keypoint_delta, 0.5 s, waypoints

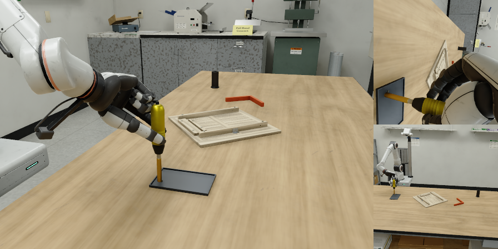R -75 275 688, 77 63 11, -20 7 98, 26, tips 22 42 177, 34 91 178, 9 89 178, -14 62 79, -32 60 72. Base. Camera 1167, 0 34 94, 100 1 0

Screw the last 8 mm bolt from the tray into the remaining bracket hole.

R499487500497501515503499485t500510497i499494498m500495498r500500500l500500500
